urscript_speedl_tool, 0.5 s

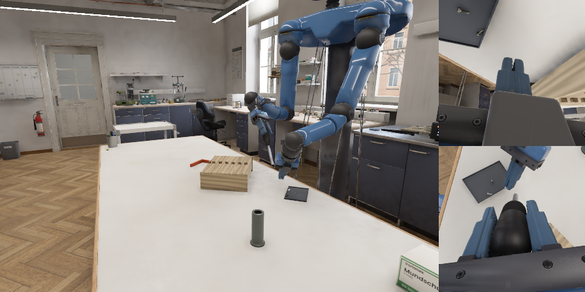R 227 231 1251, 26 71 -65, -72 -30 -63, 37. L 277 410 1124, -7 84 53, -98 -15 9, 2. Base. Camera 501, 0 23 97, 100 2 0

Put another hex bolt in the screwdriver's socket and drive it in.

speedl(in_tool([0.000, 0.000, 0.000, 0.00, 0.00, 0.00]), a=5) # right
rq_move(179) # right
speedl(in_tool([-0.038, 0.059, -0.017, -0.29, -0.35, -0.64]), a=5) # left
rq_move(255) # left
set_base([0.000, 0.000, 0.000])
